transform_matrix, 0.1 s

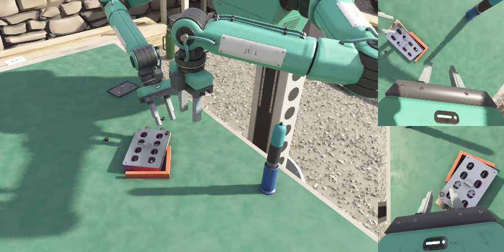R 489 59 849, 0 56 -83, 100 3 2, 44. L 561 302 1041, 0 -1 -100, 0 100 -1, 44. Base. Camera 975 887 1527, -46 -66 -59, -82 57 0
right matrix: -0.033 0.999 0.000 0.489 0.831 0.028 0.556 0.059 0.556 0.019 -0.831 0.849; gripper: 0.044
left matrix: -1.000 -0.002 -0.004 0.561 -0.002 1.000 -0.006 0.302 0.004 -0.006 -1.000 1.041; gripper: 0.044
base: 0.000 0.000 0.000

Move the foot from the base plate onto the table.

right matrix: 0.002 1.000 0.006 0.489 0.821 -0.005 0.571 0.066 0.571 0.003 -0.821 0.836
left matrix: -1.000 -0.005 -0.007 0.561 -0.005 1.000 -0.006 0.301 0.007 -0.006 -1.000 1.041
